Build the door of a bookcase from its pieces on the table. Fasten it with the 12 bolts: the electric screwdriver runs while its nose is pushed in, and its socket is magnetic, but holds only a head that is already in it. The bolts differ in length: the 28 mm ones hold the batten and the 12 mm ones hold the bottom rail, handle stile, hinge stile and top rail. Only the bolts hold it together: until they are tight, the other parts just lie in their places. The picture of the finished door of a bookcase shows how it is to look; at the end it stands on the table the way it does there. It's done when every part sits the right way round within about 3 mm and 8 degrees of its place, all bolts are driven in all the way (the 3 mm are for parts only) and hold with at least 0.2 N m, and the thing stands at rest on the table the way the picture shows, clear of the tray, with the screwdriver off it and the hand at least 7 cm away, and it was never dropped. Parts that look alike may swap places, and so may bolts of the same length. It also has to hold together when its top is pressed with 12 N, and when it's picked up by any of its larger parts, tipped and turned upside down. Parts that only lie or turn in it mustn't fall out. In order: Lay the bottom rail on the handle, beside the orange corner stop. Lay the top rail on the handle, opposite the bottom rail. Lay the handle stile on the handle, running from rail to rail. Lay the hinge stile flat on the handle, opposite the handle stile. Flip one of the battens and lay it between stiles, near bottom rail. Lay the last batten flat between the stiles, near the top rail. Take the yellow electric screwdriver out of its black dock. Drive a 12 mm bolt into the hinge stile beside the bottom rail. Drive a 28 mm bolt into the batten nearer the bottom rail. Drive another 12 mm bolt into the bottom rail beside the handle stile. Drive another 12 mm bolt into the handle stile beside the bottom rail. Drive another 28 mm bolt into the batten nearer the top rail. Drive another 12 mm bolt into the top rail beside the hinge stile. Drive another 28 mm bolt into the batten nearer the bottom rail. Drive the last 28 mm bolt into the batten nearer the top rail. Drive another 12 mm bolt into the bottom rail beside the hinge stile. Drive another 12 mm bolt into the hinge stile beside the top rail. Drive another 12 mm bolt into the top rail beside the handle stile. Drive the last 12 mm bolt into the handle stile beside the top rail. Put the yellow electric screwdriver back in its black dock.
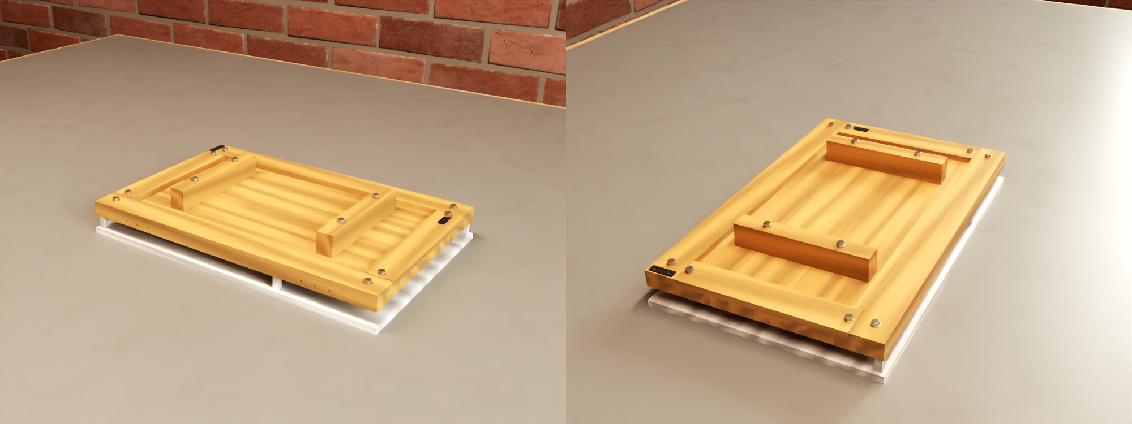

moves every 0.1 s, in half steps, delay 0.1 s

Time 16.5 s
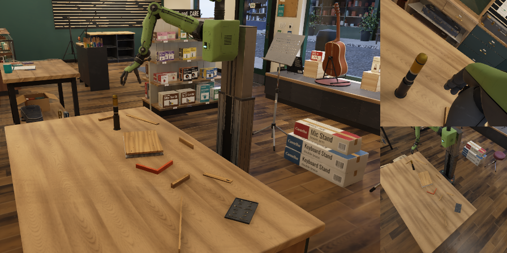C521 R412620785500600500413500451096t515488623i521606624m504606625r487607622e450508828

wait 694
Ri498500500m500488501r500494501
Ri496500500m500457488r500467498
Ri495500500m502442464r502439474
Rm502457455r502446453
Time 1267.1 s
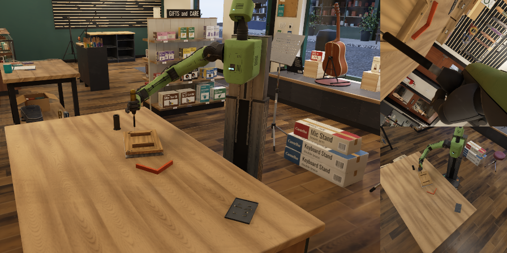C521 R414636692425503434566504425000t535564602i520538567m505537567r491534561e479606792

Ri500509490
hold
hold
Rr499507493
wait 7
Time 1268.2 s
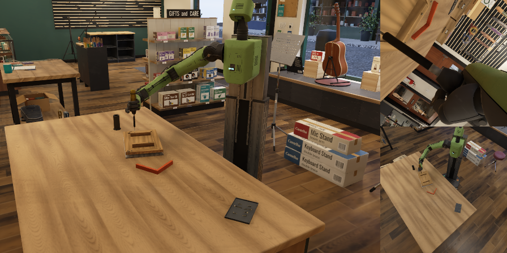C521 R414636692425503434566504425000t535564602i520538567m505537567r490534561e479606792

Ri501509491
hold
Rr500508494
hold
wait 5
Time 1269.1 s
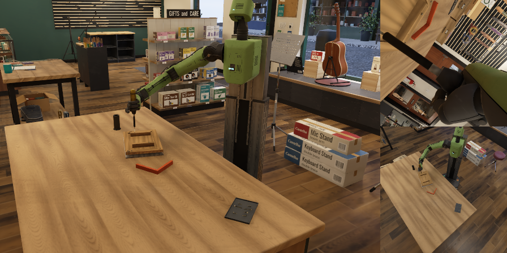C521 R414636692425503434566504425000t535564602i520538567m505537567r491534561e479606792

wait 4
Ri502508490
hold
hold
hold
Rr499507494
Ri501509490
hold
Ri500509490
hold
hold
hold
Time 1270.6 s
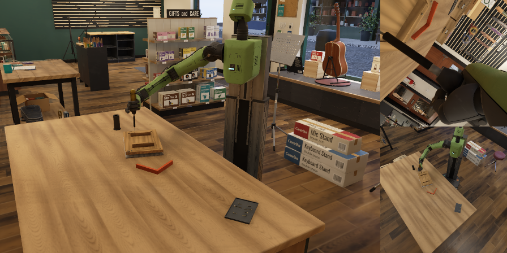C521 R414636692425503434566504425000t535564602i520538567m505537567r490534561e479606792

hold
hold
hold
hold
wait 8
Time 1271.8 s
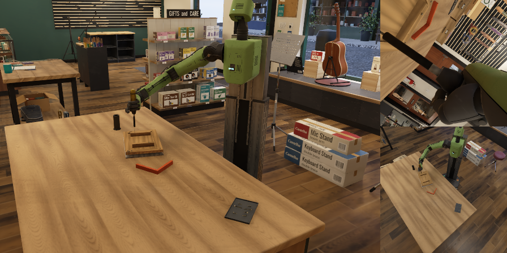C521 R414636692425503434566504425000t535564602i520538567m505537567r490534561e479606792

hold
hold
hold
hold
hold
hold
Ri501508490
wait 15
Rr499507493
hold
hold
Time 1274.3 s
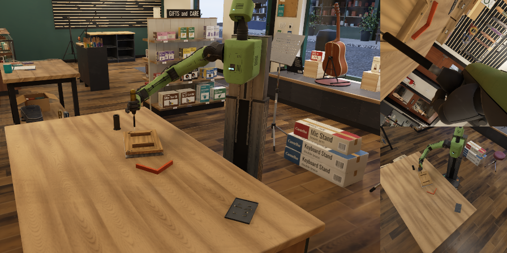C521 R414636692425503434566504425000t535564602i520538567m505537567r490534561e479606792

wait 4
Rr500508494
Ri501509491
hold
hold
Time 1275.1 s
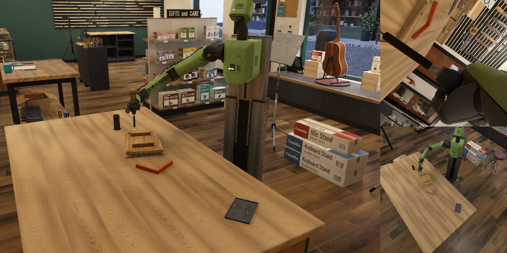C521 R414636692425503434566504425000t535564602i520538567m505537567r491534561e479606792

hold
hold
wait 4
Rr499508494
hold
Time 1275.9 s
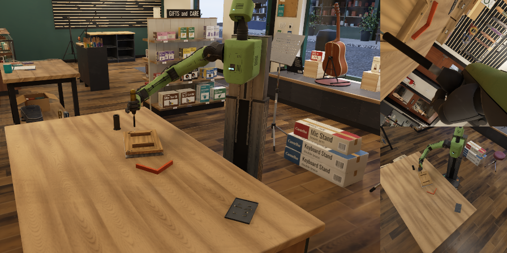C521 R414636692425503434566504425000t535564602i520538567m505537567r491534561e479606792

hold
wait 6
Ri501508490
hold
hold
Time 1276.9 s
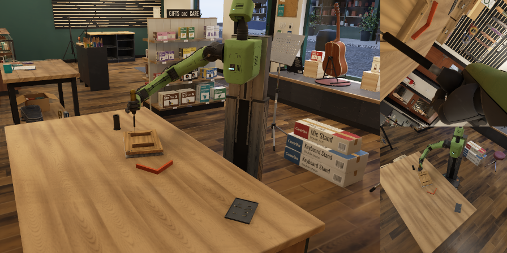C521 R414636692425503434566504425000t535564602i520538567m505537567r491534561e479606792

hold
hold
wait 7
Rr499507493
hold
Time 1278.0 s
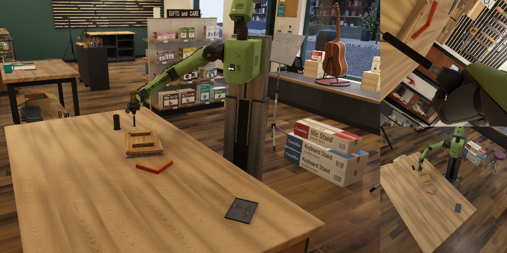C521 R414636692425503434566504425000t535564602i520538567m505537567r491534561e479606792

hold
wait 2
R500500500
R501506502502502499500
R502510504
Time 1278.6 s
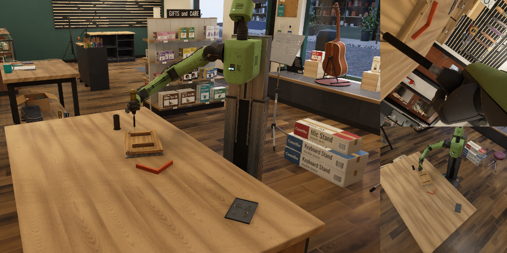C521 R414636692425503434566504425000t535564602i520538567m505537567r490534560e479606792

R501506502502502499500
hold
hold
hold
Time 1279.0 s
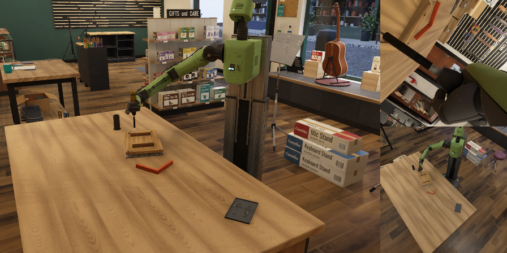C521 R414638692424504435565504424000t535564602i520538567m505537567r490534560e480607792

hold
Rr500508494
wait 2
Rr499508494
hold
Ri500509491
hold
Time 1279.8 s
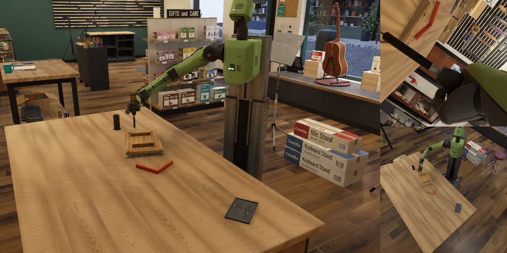C521 R414637692424504435565504424000t535564602i520538567m505537567r491534561e480606792

hold
hold
hold
hold
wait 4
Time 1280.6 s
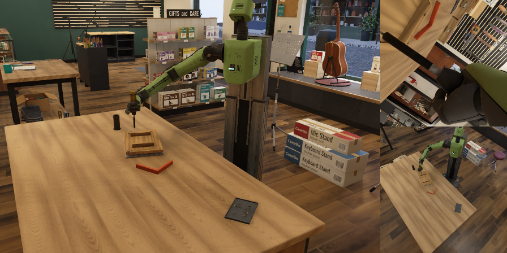C521 R414637692424504435565504424000t535564602i520538567m505537567r490534561e480606792

Ri501508490
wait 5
Rm501508494
hold
hold
Ri501508490m500508494
hold
hold
hold
hold
Rm499508493
hold
hold
hold
hold
Rr499507493
hold
hold
Rm500508494
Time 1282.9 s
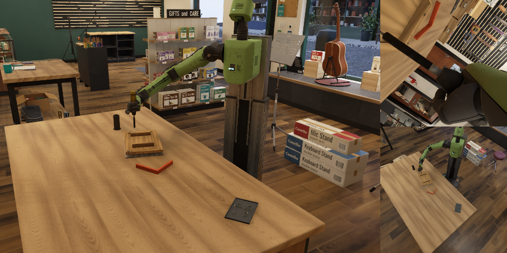C521 R414637692424504435565504424000t535564602i520538567m505537567r490534560e480606792

hold
hold
Rr500508494
hold
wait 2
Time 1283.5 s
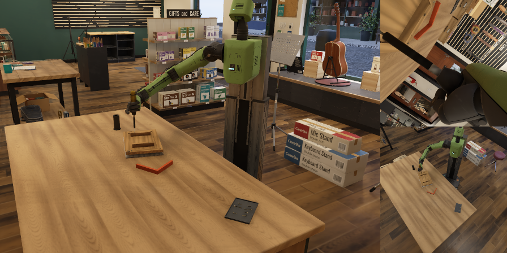C521 R414637692424504435565504424000t535564602i520538567m505537567r491534561e480606792

hold
Ri501509491
hold
hold
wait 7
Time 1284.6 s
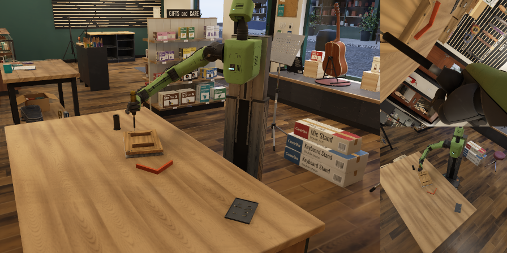C521 R414637692424504435565504424000t535564602i520538567m505537567r491534561e480606792

hold
hold
hold
Ri501508490r499507493
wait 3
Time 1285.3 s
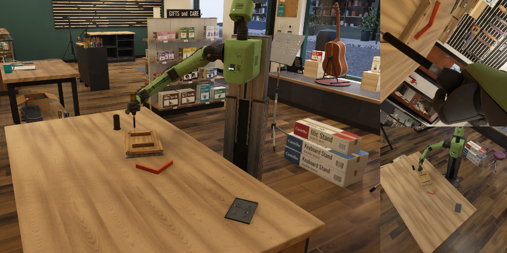C521 R414637692424504435565504424000t535564602i520538567m505537567r491534561e480606792

hold
Rr499508494
hold
hold
hold
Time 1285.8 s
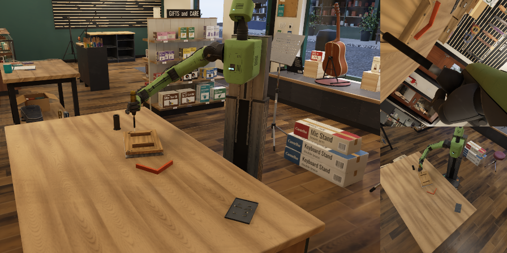C521 R414637692424504435565504424000t535564602i520538567m505537567r490534561e480606792

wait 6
Rm501508494
hold
hold
hold
hold
R503500501m499508493r500508494
hold
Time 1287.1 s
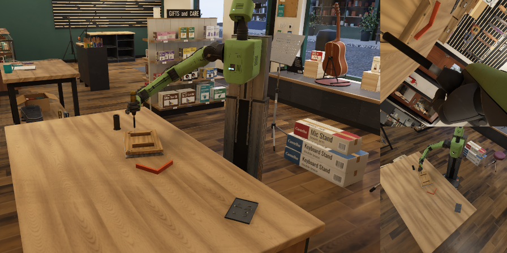C521 R414637692424504435565504424000t535564602i520538567m506537567r490534561e480606792

hold
R500500500
hold
hold
R502500499500500500500m500508494
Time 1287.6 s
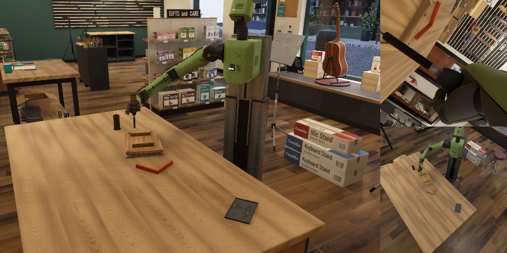C521 R414638692424504435565504424000t535564602i520538567m505537567r491534561e480607792

hold
hold
R500500500
hold
